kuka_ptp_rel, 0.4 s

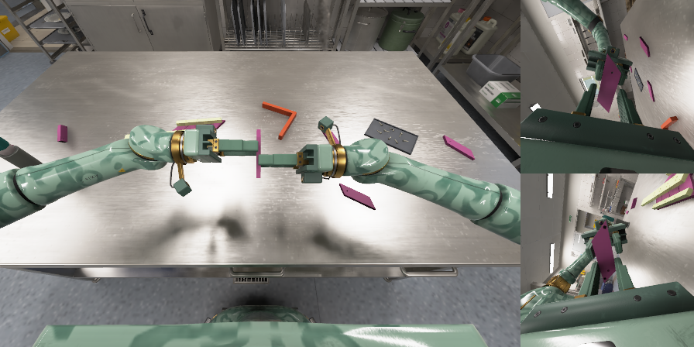R joints 59 48 -69 114 -38 34 -42, 437 -9 160, 1 100 -1, 51 -1 -86, 27. L joints 66 48 -73 109 -32 37 135, 460 15 172, -1 -100 -1, 50 0 -87, 38. Torso joints 221. Base. Head 0 56. Camera 190 0 482, 56 0 -83, 0 -100 0

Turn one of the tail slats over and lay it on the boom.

R: GRIP(0.2)
L: PTP_REL {A1 0.14, A2 0.01, A3 -0.16, A4 0.09, A5 0.16, A6 -0.07, A7 0.48}
L: GRIP(0.1)
